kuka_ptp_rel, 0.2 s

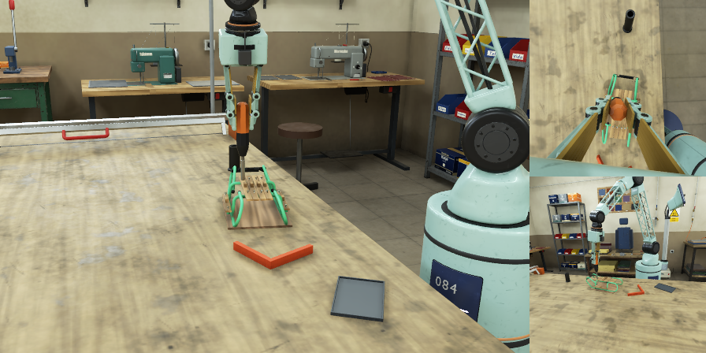R joints 65 19 116 -12 42 68, 259 -602 247, -10 -13 -99, -83 56 1, 33. Torso joints 9. Base. Camera 1208 527 547, -64 -70 -30, -74 67 1

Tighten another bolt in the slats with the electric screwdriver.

GRIP(0.3)
